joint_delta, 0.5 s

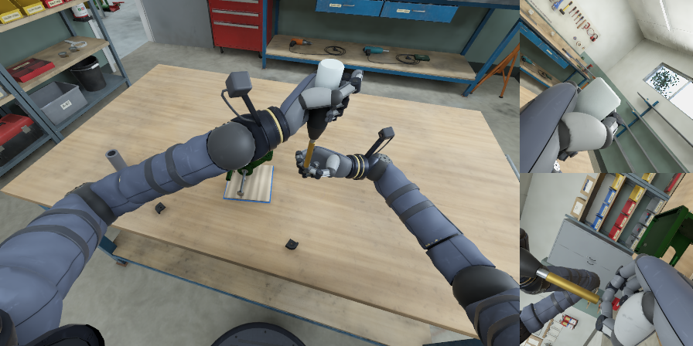R joints 38 28 -41 75 143 -78 7, 466 -44 253, -77 60 22, 62 79 0, 0, tips 17 38 106, 19 51 108, 7 45 62, -10 43 56, -22 42 51. L joints 53 27 -58 123 10 -29 134, 464 -114 443, -7 -99 8, -98 5 -19, 0, tips 37 -65 102, 20 -35 73, 6 -33 73, -9 -28 70, -20 -28 68. Torso joints 690. Base. Head 7 50. Camera 127 9 637, 64 8 -77, 12 -99 0

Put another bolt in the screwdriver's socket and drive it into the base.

R419543543617484656501501t503514492i503486489m500500500r500500500l500500500 L435424535527367345489500t497491494i501491477m499488482r498486480l498489480 B500500500
